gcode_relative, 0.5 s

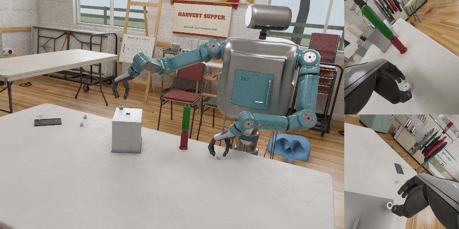R 434 -606 999, 2 0 -100, 1 -100 0, 33, tips 15 23 125, 21 71 126, 4 71 126. L 375 -65 792, -1 0 -100, -25 97 0, 36, tips 15 -21 124, 21 -72 125, 4 -72 125. Base. Camera 1739 272 1459, -86 -38 -33, -43 90 7

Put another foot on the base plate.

T1 G91 G1 X0.0 Y0.0 Z0.0 A0.0 B0.0 C0.0 S33.6
T2 G91 G1 X0.6 Y0.4 Z-9.6
